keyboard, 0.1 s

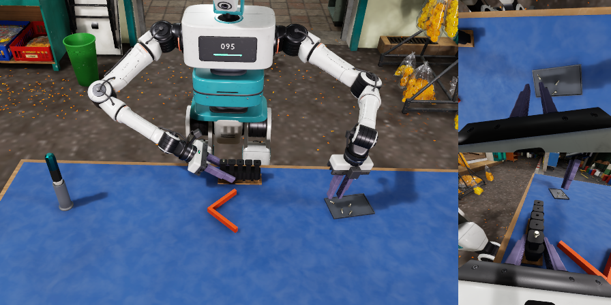R 17 1055 1154, 84 55 -2, -2 0 -100, 41. L 365 1015 1015, -16 99 6, 97 15 18, 24. Base. Camera 1082, 1 64 77, 100 -1 0

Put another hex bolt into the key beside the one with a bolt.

R> x40 L> d9 f11 s3 k1 e2 l2
